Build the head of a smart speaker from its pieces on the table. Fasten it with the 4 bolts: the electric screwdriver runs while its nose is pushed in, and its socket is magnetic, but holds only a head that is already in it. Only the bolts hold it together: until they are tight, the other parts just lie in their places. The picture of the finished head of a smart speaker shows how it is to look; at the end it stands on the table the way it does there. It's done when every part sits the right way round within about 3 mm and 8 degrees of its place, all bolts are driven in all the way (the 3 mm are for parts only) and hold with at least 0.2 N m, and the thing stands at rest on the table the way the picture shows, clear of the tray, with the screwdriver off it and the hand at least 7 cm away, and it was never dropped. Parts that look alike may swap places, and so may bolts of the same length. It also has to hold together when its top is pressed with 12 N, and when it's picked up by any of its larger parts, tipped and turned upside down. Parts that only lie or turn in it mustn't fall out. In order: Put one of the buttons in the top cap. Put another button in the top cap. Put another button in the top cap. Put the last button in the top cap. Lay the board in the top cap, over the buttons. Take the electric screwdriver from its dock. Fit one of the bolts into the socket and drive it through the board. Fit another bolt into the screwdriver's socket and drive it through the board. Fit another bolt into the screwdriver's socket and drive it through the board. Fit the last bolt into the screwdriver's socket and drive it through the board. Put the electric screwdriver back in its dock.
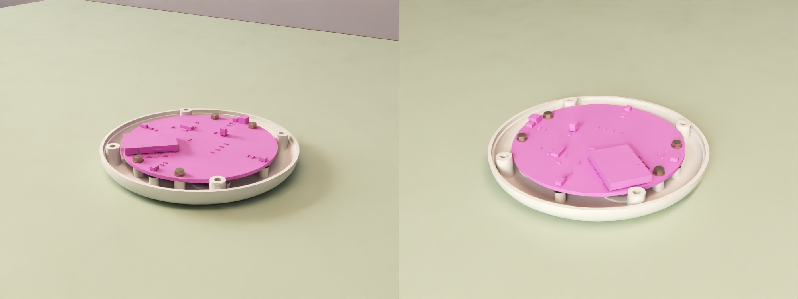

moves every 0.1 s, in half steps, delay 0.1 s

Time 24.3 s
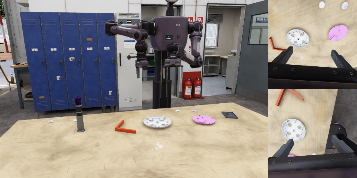C514 R514560560500600500465500593110e461472607 L563557562495590457596493474110e633539637

L386460479451576492500e518466432
L386476502456582488500
L395500527464586484500e522450426
L416526549472588481500e524440425
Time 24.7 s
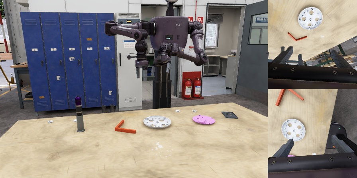C514 R514560560500600500465500593110e461472607 L541552560474575440571472435110e636533626

L449556562484586472500e524436430
L487580569494582465500e521432438
L524594570504576462500e517428442
L562596564513566457500e515428448
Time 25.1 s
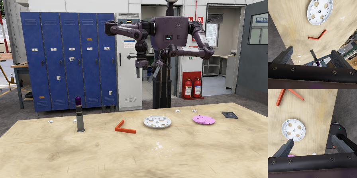C514 R514560560500600500465500594110e461472607 L533565573457578455511455412110e642519610

L592590555520554455500e510428455
L611576544525544456500e507430462
L619558533525532459500e503436470
L617540523524522460500e500444474
